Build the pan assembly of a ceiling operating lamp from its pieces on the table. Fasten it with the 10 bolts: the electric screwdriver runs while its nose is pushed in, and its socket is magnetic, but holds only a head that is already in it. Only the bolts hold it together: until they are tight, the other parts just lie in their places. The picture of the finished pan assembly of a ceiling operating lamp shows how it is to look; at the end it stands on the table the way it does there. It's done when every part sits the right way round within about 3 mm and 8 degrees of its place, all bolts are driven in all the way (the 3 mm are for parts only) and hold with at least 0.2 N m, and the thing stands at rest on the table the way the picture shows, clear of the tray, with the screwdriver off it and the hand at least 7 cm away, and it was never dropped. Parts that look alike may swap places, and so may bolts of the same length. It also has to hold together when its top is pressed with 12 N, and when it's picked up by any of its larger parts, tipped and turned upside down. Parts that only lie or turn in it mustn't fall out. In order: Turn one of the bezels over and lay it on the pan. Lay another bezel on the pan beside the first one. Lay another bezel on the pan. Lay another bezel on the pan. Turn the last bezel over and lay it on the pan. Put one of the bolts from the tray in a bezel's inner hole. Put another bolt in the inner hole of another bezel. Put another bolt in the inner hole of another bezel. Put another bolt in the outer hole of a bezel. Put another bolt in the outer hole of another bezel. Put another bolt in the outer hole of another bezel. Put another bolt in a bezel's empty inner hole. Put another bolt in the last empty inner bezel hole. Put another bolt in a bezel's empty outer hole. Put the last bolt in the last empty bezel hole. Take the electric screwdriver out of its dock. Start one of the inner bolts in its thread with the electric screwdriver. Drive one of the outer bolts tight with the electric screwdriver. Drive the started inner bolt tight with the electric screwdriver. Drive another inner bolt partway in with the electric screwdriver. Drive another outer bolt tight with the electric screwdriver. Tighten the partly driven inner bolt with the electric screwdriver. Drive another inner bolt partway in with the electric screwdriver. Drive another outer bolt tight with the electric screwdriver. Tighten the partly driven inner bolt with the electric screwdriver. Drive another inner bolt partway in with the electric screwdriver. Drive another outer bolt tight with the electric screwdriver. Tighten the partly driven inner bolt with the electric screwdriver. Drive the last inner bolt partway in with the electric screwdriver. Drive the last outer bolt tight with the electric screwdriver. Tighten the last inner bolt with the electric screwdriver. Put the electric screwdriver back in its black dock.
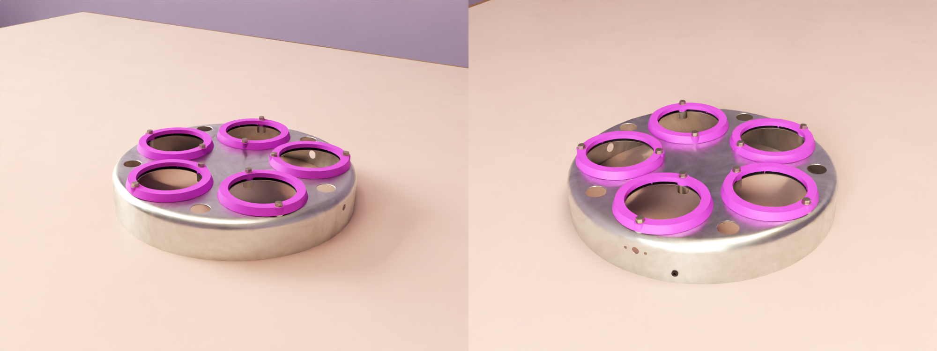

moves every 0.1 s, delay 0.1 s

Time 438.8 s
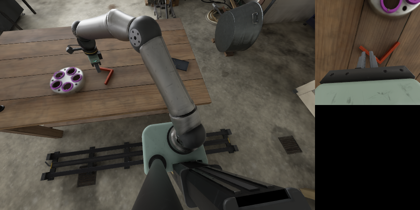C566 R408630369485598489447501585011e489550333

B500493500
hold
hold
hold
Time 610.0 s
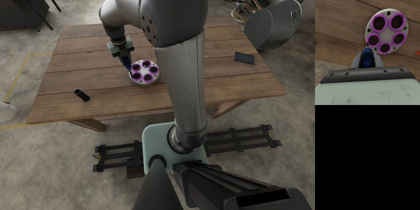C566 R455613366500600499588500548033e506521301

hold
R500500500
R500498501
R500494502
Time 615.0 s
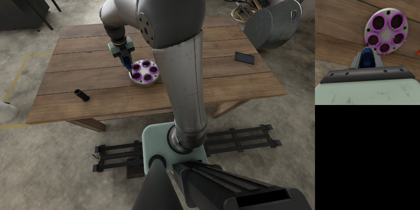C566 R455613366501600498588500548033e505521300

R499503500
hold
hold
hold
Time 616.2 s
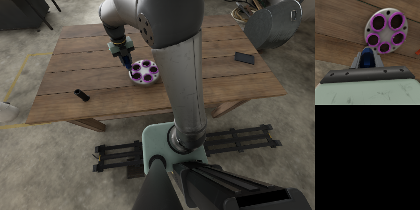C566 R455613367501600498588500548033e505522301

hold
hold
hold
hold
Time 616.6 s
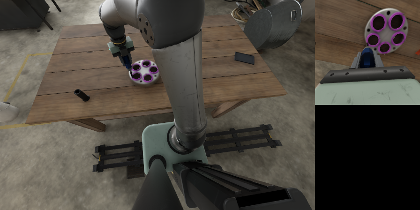C566 R455613367501600498588500548033e505521301

R499501500
R499501499
hold
R500501499
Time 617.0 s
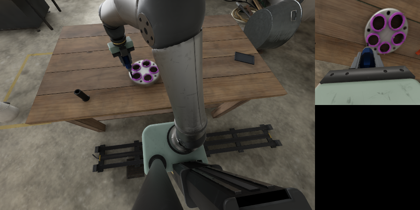C566 R455613366501600498588500548033e505521300

R500502499
R500504499
hold
R499503499
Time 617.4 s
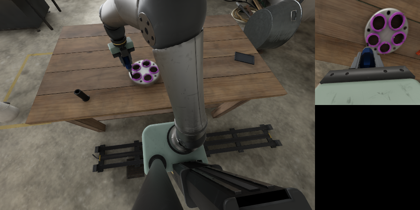C566 R455613366501600499588500548033e505521300

R499503499
hold
R500503500
hold
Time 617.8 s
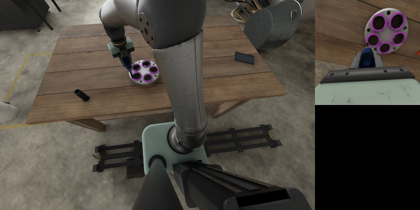C566 R455613366501600499588500548033e505521300

hold
hold
hold
hold
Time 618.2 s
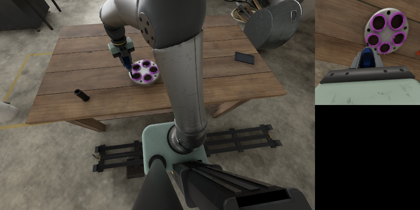C566 R455613366501600499588500548033e505521300

R500501500
R499500500
R499501501
hold
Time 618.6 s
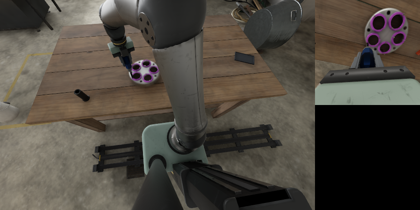C566 R455613366501600498588500548033e505521300

R499502501
hold
hold
hold
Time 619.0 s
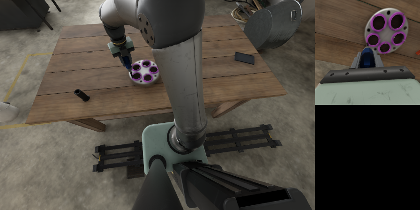C566 R455613366501600498588500548033e505521301

hold
hold
hold
R500501501
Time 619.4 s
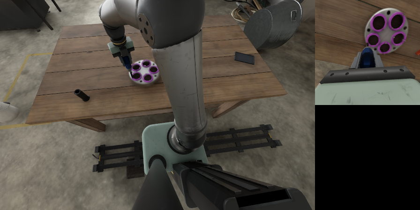C566 R455613366501600498588500548033e505521301

R500501500
R500500499
R500501499
R500503500
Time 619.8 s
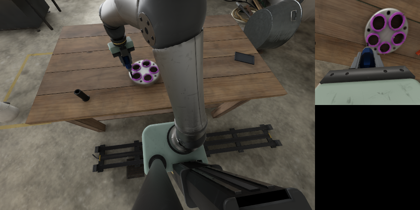C566 R455613366501600499588500548033e505521300

R500504500
hold
hold
R499503499
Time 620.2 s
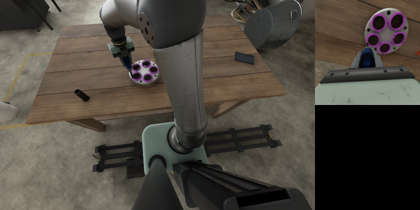C566 R455613366500600499588500548033e505521300

hold
hold
hold
hold
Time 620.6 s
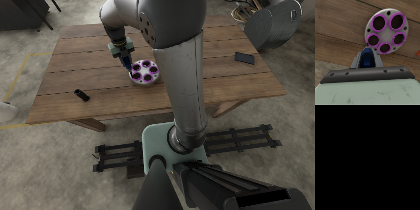C566 R455613366500600499588500548033e505521300

hold
hold
hold
R500500500
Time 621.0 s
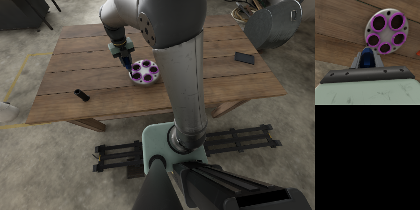C566 R455613366500600499588500548033e505521300

R499498500
R499499501
hold
hold
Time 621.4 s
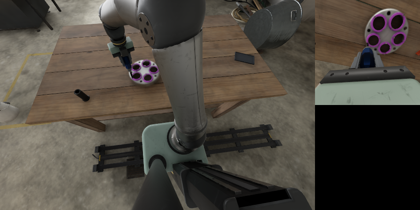C566 R455613366501600498588500548033e505521300

hold
hold
hold
hold
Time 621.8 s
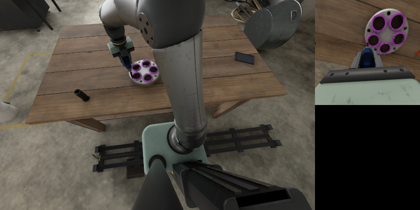C566 R455613366501600498588500548033e505521300

hold
R500500500
R500501500
R500502500
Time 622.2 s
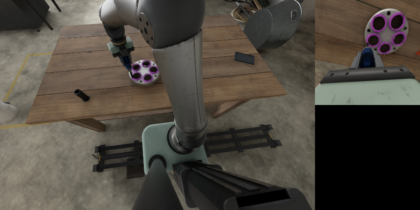C566 R455613366501600498588500548033e505521301

R500503500
hold
R499503500
hold
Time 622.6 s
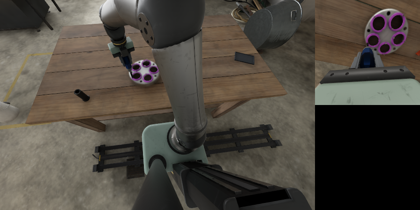C566 R455613367501600499588500548033e505521301

hold
hold
hold
R500503500
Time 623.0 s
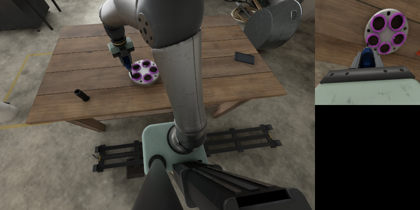C566 R455613367501600499588500548033e505522301

hold
hold
hold
R499503499
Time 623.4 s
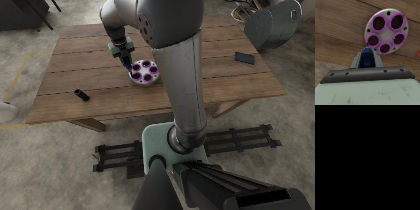C566 R455614367501600498588500548033e505522301

hold
hold
hold
R500503499
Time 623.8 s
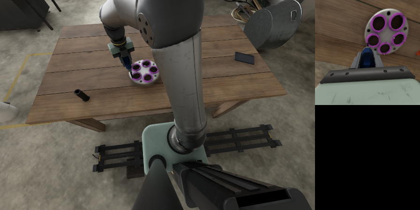C566 R455614367501600499588500548033e505522301

hold
hold
hold
R500504499
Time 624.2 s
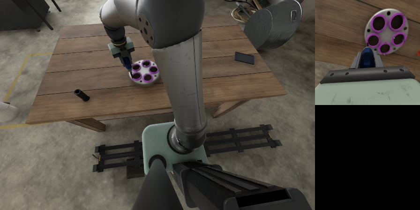C566 R455614367501600499588500548033e505521301

hold
hold
hold
R500502499
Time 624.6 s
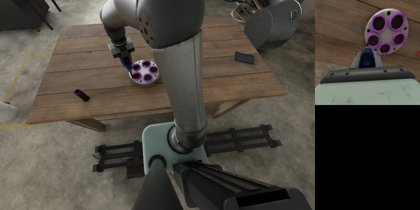C566 R455614367500600499588500548033e505521301

R500501499
R500500500
R499499500
hold
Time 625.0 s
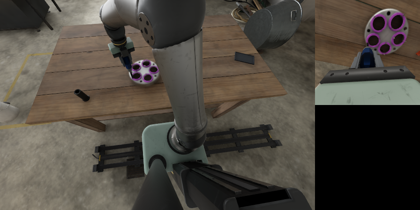C566 R455613367500600499588500548033e505521300

hold
hold
hold
hold
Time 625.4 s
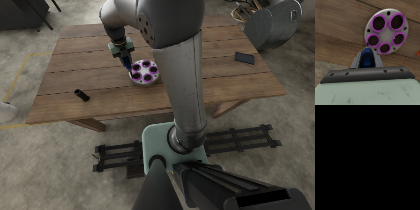C566 R455614367501600499588500548033e505521301

hold
R500501500
R500504500
R500506500
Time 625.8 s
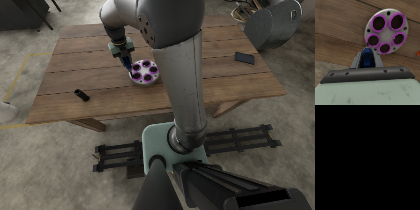C566 R455614367501600499588500548033e505522301

R499506500
R499506500
R500506500
R500506499
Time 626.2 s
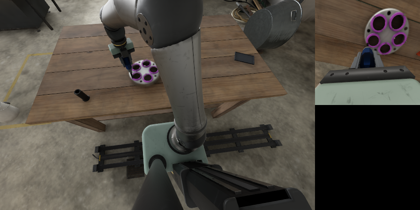C566 R455615367501600499588500548033e505522301

hold
R499507500
hold
R500507500
